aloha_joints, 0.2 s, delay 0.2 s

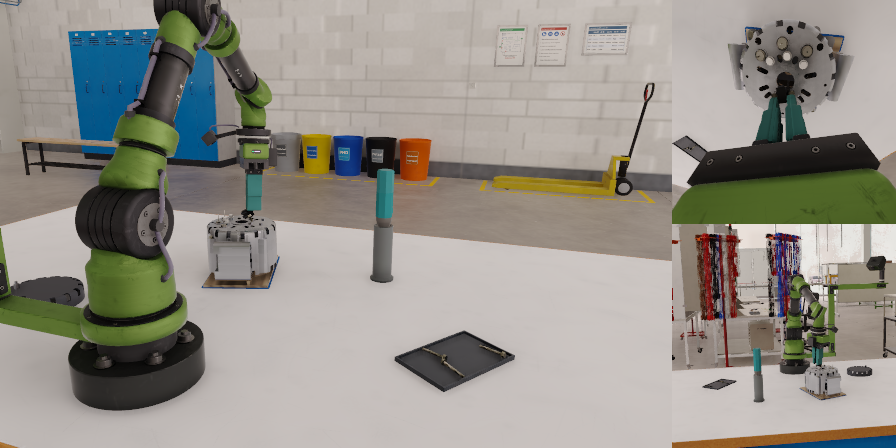R joints 4 25 13 94 -29 81 44, 413 43 145, -11 -2 -99, 82 56 -10, 11. Camera -504 -452 383, 91 31 -26, 33 -94 1
[0.067, 0.439, 0.227, 1.641, -0.509, 1.406, 0.766, 0.12]

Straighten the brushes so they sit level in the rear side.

[0.093, 0.441, 0.232, 1.627, -0.472, 1.432, 0.737, 0.09]
